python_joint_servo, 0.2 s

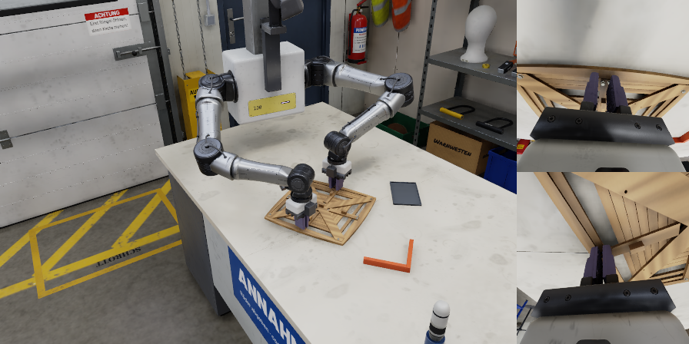R joints 71 21 -79 72 -108 89 27, 617 -110 29, -1 0 -100, -38 93 0, 5. L joints 91 30 -113 110 83 -69 -157, 455 104 29, 0 1 -100, 85 53 0, 17. Torso joints 230. Base. Camera 1651 -568 896, -82 26 -51, 33 94 -6
right.servo_j([1.246, 0.364, -1.373, 1.258, -1.881, 1.554, 0.479])
right.gripper.move(0.005)
left.servo_j([1.589, 0.527, -1.964, 1.926, 1.446, -1.211, -2.738])
left.gripper.move(0.017)
torso.move(0.230)
base.move(0.000, 0.000, 0.000)

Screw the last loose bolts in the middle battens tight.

right.servo_j([1.220, 0.362, -1.323, 1.268, -1.924, 1.581, 0.965])
right.gripper.move(0.006)
left.servo_j([1.583, 0.533, -1.945, 1.929, 1.450, -1.228, -2.384])
torso.move(0.226)
